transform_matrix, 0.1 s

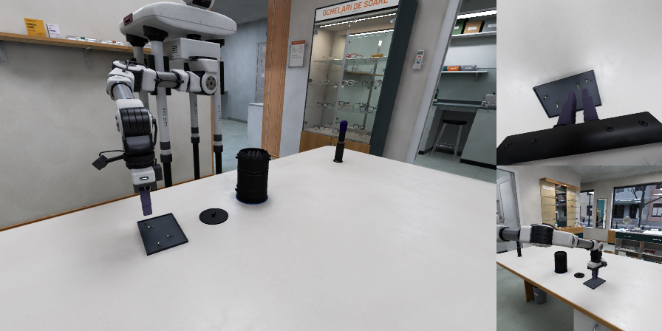R 674 -430 62, 0 1 -100, -98 20 0, 13. Base. Camera 1242 -581 377, -71 62 -34, 65 76 3
matrix: -0.201 -0.980 -0.003 0.674 -0.980 0.201 0.008 -0.430 -0.007 0.005 -1.000 0.062; gripper: 0.013
base: 0.000 0.000 0.000

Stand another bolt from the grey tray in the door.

matrix: -0.227 -0.974 0.007 0.675 -0.974 0.227 0.000 -0.437 -0.002 -0.007 -1.000 0.037
